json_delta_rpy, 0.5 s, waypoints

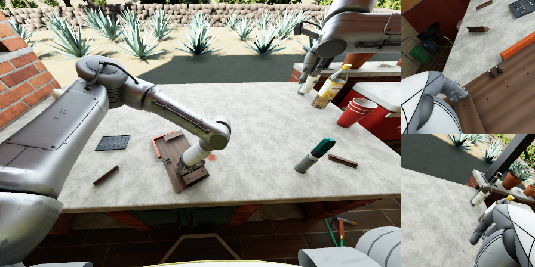R 622 -414 317, 0 0 -100, 76 -65 0, 30, tips 14 19 123, 16 83 123, 7 47 80, -11 44 71. L 438 21 26, 8 0 -100, 46 -89 3, 98, tips 9 6 134, 26 -108 136, 7 -108 136, -11 -47 60. Base. Camera 135 -6 544, 69 -3 -72, -4 -100 0

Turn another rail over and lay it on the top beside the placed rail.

{"right": {"position": {"x": 0.3, "y": 0.2, "z": 0.0}, "thumb": {"thumb_x": 0.3, "thumb_y": -0.1, "thumb_z": 0.0}, "middle": {"middle_x": 0.0, "middle_y": 0.0, "middle_z": 0.1}, "ring": {"ring_x": 0.0, "ring_y": 0.0, "ring_z": 0.1}}, "left": {"position": {"x": -0.9, "y": 2.0, "z": -0.2}, "rotation": {"roll": 0.0, "pitch": -0.2, "yaw": 0.0}, "grip": 0.97, "thumb": {"thumb_x": -0.1, "thumb_y": 1.6, "thumb_z": 0.1}, "index": {"index_x": 0.0, "index_y": -1.0, "index_z": 0.0}, "middle": {"middle_x": -0.1, "middle_y": -1.9, "middle_z": 0.0}, "ring": {"ring_x": 0.4, "ring_y": -0.1, "ring_z": -0.1}}}
